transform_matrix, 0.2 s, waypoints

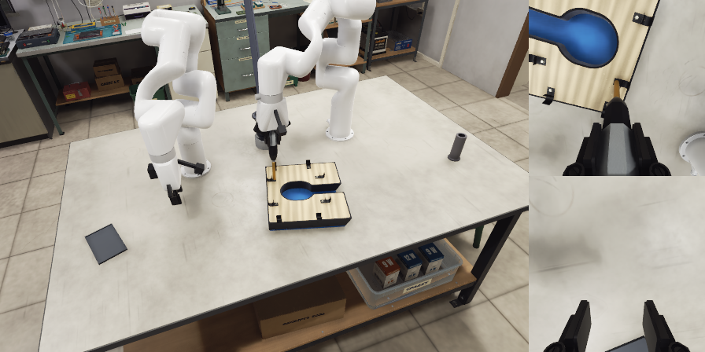R 367 -422 160, 0 3 -100, 98 -19 0, 50. L 290 -64 228, 1 -2 -100, 0 -100 2, 29. Camera 1276 -384 923, -74 21 -64, 32 95 -6
right matrix: 0.187 0.982 0.002 0.367 0.982 -0.187 0.032 -0.422 0.032 -0.005 -0.999 0.160; gripper: 0.050
left matrix: 1.000 -0.003 0.006 0.290 -0.003 -1.000 -0.016 -0.064 0.006 0.016 -1.000 0.228; gripper: 0.029

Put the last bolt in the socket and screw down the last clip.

right matrix: 0.182 0.983 -0.002 0.367 0.983 -0.182 0.012 -0.428 0.012 -0.004 -1.000 0.164
left matrix: 1.000 -0.003 -0.003 0.290 -0.003 -1.000 -0.003 -0.063 -0.003 0.003 -1.000 0.224; gripper: 0.001
